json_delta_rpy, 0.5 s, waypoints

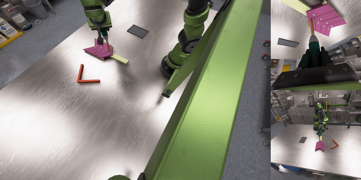R 425 102 938, 47 -46 -75, 71 71 0, 35. Camera 11 450 1282, 21 -34 -92, -85 -52 0

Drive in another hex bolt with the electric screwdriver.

{"arm": {"position": {"x": -0.8, "y": 0.5, "z": -7.1}, "rotation": {"roll": 0.1, "pitch": 0.3, "yaw": 0.0}, "grip": 0.02}}
